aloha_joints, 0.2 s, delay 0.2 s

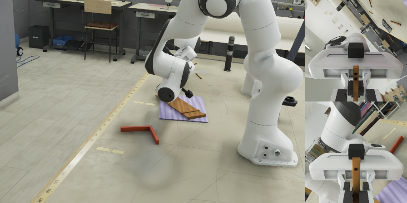R joints 19 20 6 138 112 79 -114, 454 18 195, 0 100 0, 68 0 -73, 6. L joints -34 28 48 145 95 68 60, 435 63 176, 0 -100 0, 68 0 -74, 22. Camera 202 1714 701, 19 -91 -37, -97 -23 7
[-0.595, 0.482, 0.830, 2.531, 1.653, 1.189, 1.050, 0.27, 0.337, 0.344, 0.103, 2.416, 1.963, 1.379, -1.981, 0.08]

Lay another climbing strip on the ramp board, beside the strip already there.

[-0.697, 0.425, 0.755, 2.558, 1.499, 1.292, 0.943, 0.27, 0.380, 0.321, 0.087, 2.353, 1.712, 1.224, -1.698, 0.00]
